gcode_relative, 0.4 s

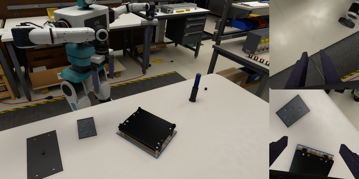R 404 -266 262, 0 -1 -100, -9 100 -1, 128. L 292 450 260, 1 0 -100, -81 -59 -1, 30. Base. Camera 955 -895 782, -41 71 -57, 86 52 2

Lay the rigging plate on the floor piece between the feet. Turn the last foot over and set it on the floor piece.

T1 G91 G1 X-24.8 Y-35.0 Z0.2 A-0.1 B-0.2 C-4.9 S128.0
T2 G91 G1 X38.1 Y-28.2 Z0.4 A-0.3 B-0.1 C-5.4 S29.9
M100 (base) 8.1 0.1 -0.4
